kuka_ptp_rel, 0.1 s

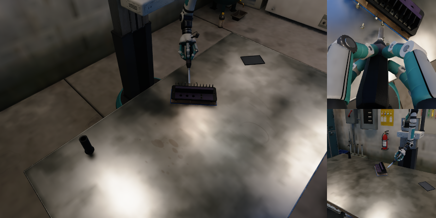R joints -29 54 136 -117 50 -52, 433 9 133, 52 -49 -70, -83 -46 -30, 26, tips 0 -22 143, 15 -5 143, 5 17 142, -19 15 144, -25 -11 145. Torso joints 832. Base. Camera 1103 -917 973, -45 46 -76, 73 69 -1

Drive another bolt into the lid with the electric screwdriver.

PTP_REL {A1 1.20, A2 -1.91, A3 -0.45, A4 2.23, A5 -2.49, A6 -2.12}
GRIP(10.7)
